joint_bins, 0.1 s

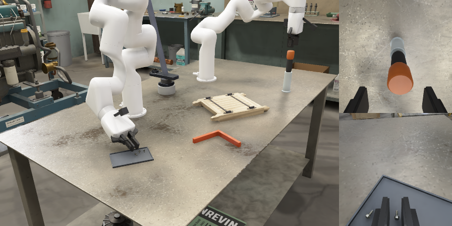R joints -19 20 -50 158 117 73 -164, 331 -608 43, 89 -13 -43, -14 -99 0, 14. L joints 106 -58 -75 100 -56 97 -149, 556 384 271, 0 0 -100, -2 -100 0, 62. Camera 1088 -1303 596, -58 71 -39, 78 62 -3

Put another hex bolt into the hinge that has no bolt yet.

128 131 130 129 134 129 127 32 128 128 128 128 128 128 128 177
